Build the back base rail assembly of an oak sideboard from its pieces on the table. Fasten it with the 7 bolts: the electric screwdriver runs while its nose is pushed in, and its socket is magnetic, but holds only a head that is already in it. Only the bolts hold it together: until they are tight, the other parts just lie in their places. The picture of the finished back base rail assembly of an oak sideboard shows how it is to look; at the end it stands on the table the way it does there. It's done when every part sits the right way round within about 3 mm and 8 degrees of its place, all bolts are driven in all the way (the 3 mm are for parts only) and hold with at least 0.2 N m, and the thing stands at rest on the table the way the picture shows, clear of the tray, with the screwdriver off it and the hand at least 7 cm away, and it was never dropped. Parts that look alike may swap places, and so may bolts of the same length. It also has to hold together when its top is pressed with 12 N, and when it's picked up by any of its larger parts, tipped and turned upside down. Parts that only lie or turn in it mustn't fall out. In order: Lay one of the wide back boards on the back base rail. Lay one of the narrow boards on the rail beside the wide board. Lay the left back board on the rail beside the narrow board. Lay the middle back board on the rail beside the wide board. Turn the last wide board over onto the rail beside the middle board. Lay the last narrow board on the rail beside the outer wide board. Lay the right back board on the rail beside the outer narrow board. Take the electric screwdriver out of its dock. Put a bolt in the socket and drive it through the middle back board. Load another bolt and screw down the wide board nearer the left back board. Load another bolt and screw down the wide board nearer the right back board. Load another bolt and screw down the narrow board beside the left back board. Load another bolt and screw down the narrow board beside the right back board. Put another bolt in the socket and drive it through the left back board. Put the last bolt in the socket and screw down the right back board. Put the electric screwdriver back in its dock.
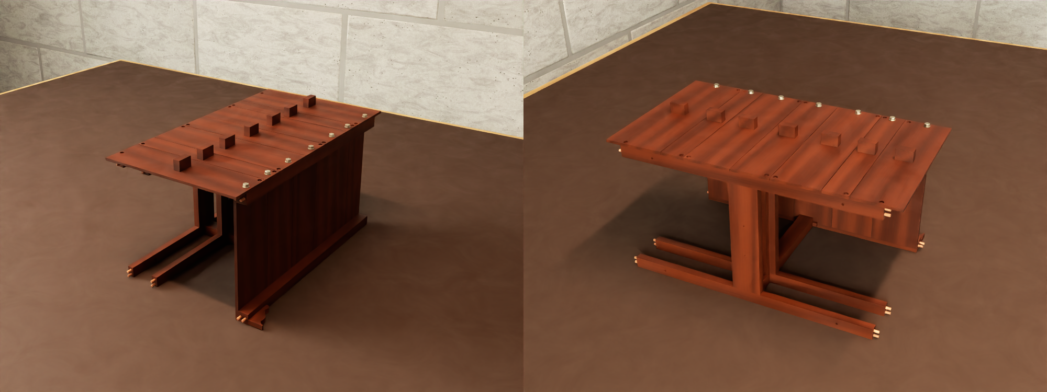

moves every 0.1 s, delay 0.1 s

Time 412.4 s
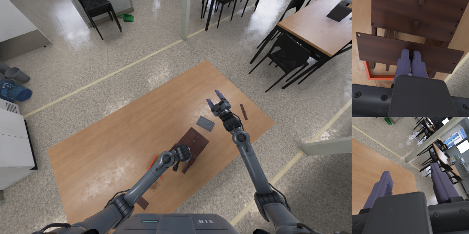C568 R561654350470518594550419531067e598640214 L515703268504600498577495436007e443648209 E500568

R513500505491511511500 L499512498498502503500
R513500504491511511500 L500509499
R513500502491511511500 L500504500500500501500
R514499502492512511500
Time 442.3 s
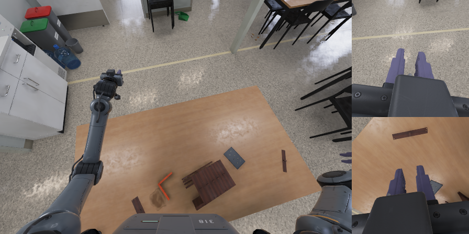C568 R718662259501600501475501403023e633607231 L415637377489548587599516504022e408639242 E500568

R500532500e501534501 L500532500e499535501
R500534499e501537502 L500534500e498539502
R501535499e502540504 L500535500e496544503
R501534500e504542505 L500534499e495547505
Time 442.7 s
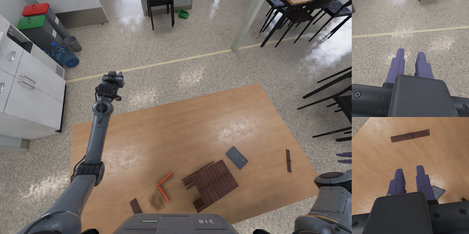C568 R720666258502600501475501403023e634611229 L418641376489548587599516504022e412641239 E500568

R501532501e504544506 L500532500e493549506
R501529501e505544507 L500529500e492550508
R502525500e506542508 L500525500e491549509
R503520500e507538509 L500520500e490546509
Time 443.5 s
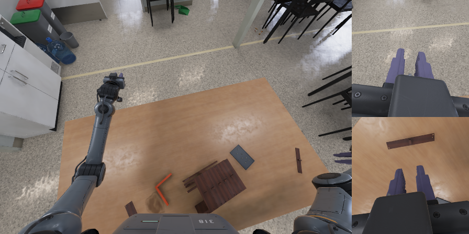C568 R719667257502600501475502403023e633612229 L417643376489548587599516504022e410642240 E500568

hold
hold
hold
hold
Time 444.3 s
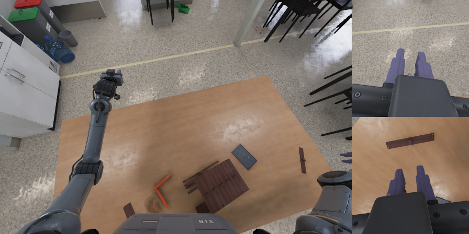C569 R716660256501600501475501403023e631607228 L414636374489548587599516504022e406638239 E500568

R499517500e500517500 L500516500e500517500
R500521500e500522500 L500521500e500522500
R500526500e500527500 L500526500e500527500
R500529500e500530500 L500530500e500531500
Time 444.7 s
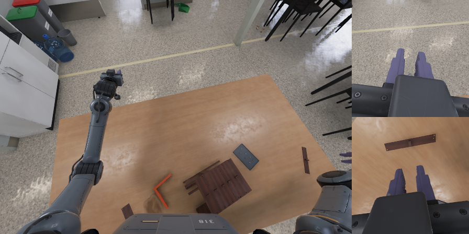C568 R717663256501600501474501403023e631610229 L415639377489548587599516504022e407642242 E500568

R500532500e501534501 L500532500e499535501
R500534500e501537502 L500533500e498539502
R500535500e502540504 L500534500e496543503
R501534500e504542505 L500534500e495547504
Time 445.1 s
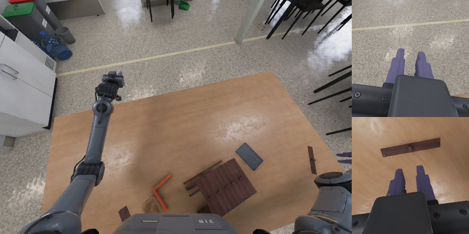C568 R719666256502600501474501403023e633610228 L417641376489548587599516504022e411640240 E500568

R502532500e505543506 L500533500e493549506
R502530500e505543507 L500530500e492550507
R502526500e506542508 L500525500e491549508
R502521500e506539508 L500520500e490546509
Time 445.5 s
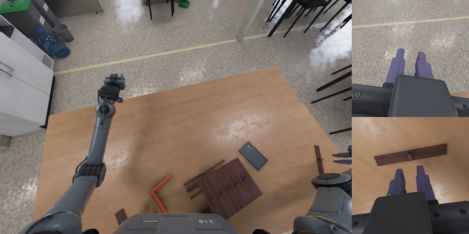C569 R720674254503600501475502403023e633617225 L417650372489548587599516504022e413647235 E500568

R502515501e507533509 L500515500e490541509
R502509501e507526509 L501509500e490534509
Re506518508 Le491525508
Re505511506 L500500501e494517507
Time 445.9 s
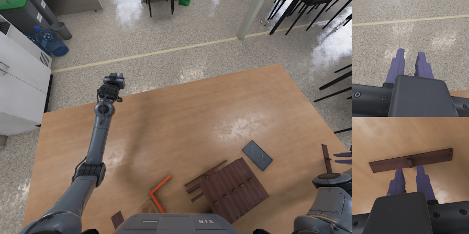C568 R715668258502600501474502403023e629613230 L414643378489548587599516504022e406643242 E500568

hold
L500500500
hold
hold
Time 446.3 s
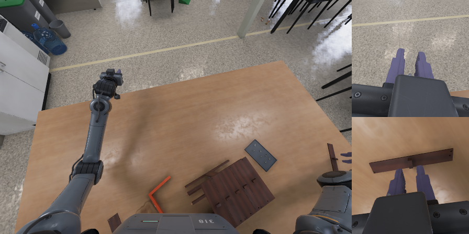C568 R718659260501600501475501403023e632605232 L415635378488548587599516505022e408637243 E500568

hold
hold
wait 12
R500501500
R500503500
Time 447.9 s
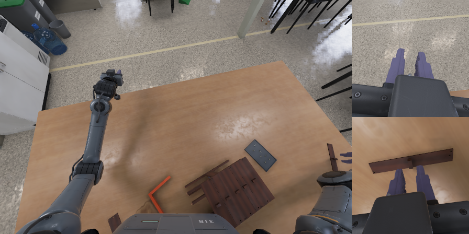C568 R717660260501600501475501403023e632606232 L415635378488548587599516505022e408638243 E500568

R500507500
R500512500
R500515499
R501516499
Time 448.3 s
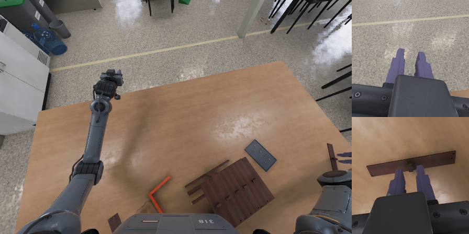C568 R717664260501600501475501403023e632606233 L415635378488548587599516505022e408638243 E500568

R500516499
R500512499
R500508499
R501505500
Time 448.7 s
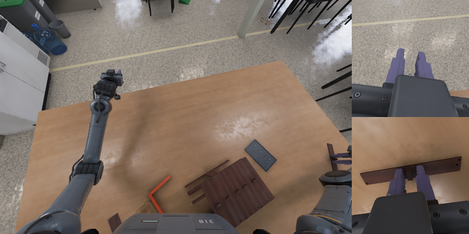C568 R717670260501600501475501403023e633604233 L415635378488548587599516505022e408638243 E500568

R500503500
hold
hold
R500501500500501500478
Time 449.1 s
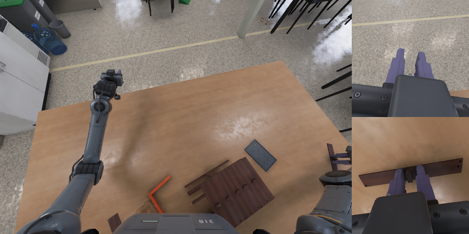C568 R718671260501600501475501403023e633604233 L415636378488548587599516505022e408638243 E500568

hold
R500501500500500500500
hold
hold
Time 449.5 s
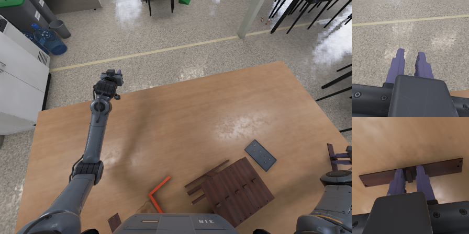C568 R718671260501600501474501403015e633604233 L415636378488548587599516505022e408638243 E500568

hold
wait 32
R500500501
R500496501
R500490501
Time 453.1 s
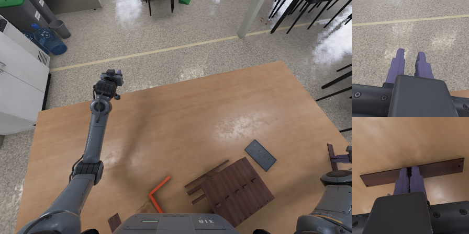C568 R718670260501600501474501403007e633604233 L415636378488548587599516505022e408638243 E500568

R500481500
R500474501500499499500
R502471505501498498500
R504471509501496496500
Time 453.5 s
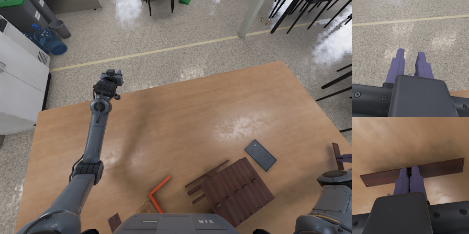C568 R718663260502600501475501403007e632606233 L415636378488548587599516505022e408638243 E500568

R507472512502493493500
R508475514502491491500
R508476515503490490500
R506477515503490489500
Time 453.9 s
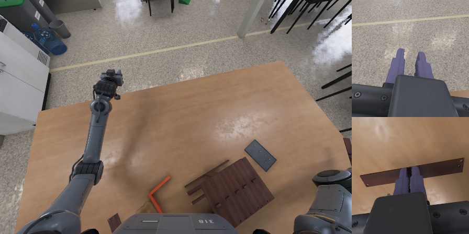C568 R720649266513599505487507401007e630609233 L415636378488548587599516505022e408637243 E500568

R503476515503490489500
R501475515502489488500
R499474516502489487500
R497473516502489487500
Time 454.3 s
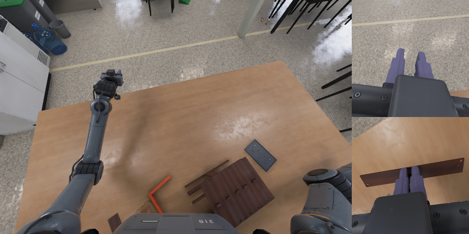C568 R721640271527596511502511401007e627613234 L415636378488548587599516505022e408637243 E500568

R496471515502489487500
R494470513502489487500
R492471511501489486500
R491471510501489486500
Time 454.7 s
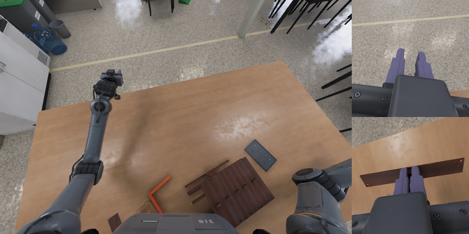C568 R718628277543588520521511403007e622619234 L415636378488548587599516505022e408638243 E500568

R488471508501490486500
R486472507500491487500
R486476505500492488500
R488481504500493490500
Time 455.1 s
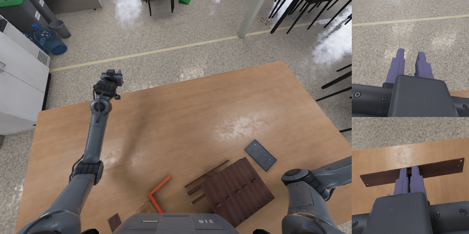C568 R711614281559576529539505408007e616626233 L415636378488548587599516505022e408638243 E500568

R491487503500496494500
R495492502500498497500
R498496501
hold
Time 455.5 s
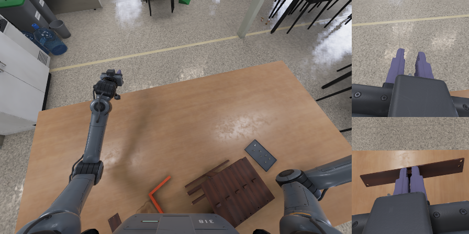C568 R708609281563571532544501410007e614628232 L415635378488548587599516505022e408638243 E500568

hold
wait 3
R500499500 L500499500
R500495500 L500495500e500495500
R500489500e499490500 L500489500e500488500
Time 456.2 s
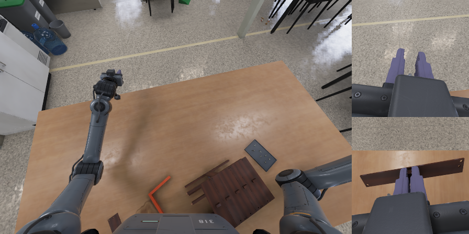C568 R708609281563571532544501410007e614627233 L415635378488549587599516505022e408637243 E500568

R500483500e499484500 L500483501e500482500
R500480500e499479501 L500479500e500478500
R500475500e499474501 L500474500e500473500
R500470501e499470500 L500471500e500469500
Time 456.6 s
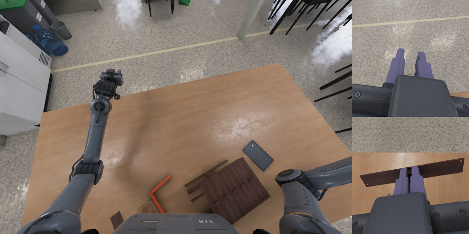C568 R706607279563570532544501410007e612625231 L413633378489548587599516504022e405635243 E500568

R500467500e499466499 L500468500e501465499
R501466499e497462499 L500466500e502461498
R500466500e494459499 L500465500e503457496
R500466500e492456497 L500465500e505454495
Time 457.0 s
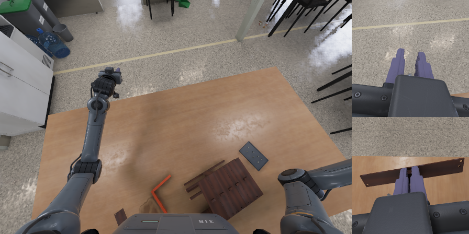C569 R711607276563571532544501410007e618628228 L417633372488549587599516505022e409638239 E500568

R500467500e490456496 L500468500e508452493
R500470500e488456494 L500471500e509451491
R500474500e487458492 L500474500e510452489
R500479500e486461492 L500479500e512455489
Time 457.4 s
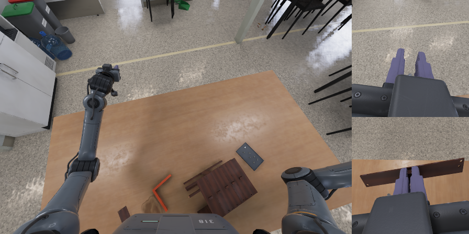C568 R710598277563571532544501410007e619621231 L417624376489548587599516504022e406631244 E500568

R500484500500500499500e485466492 L500484500e512460488
R500490500e485472492 L500490499e511467488
Re487480492 L500496499e510475489
R500500500e489487494 Le508482492
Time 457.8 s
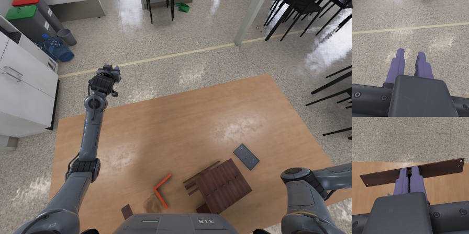C568 R707602278564570531543501410007e616624231 L415628377489549587599516504022e405635244 E500568

hold
hold
hold
hold
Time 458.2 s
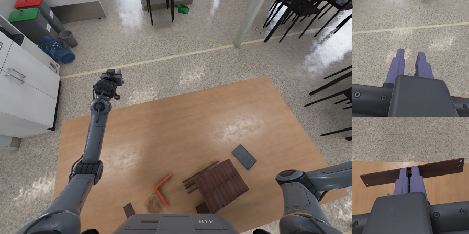C568 R708608281563570532544501410007e615627232 L415634378488549587599516504022e408637243 E500568

hold
hold
B498503500
B496509500
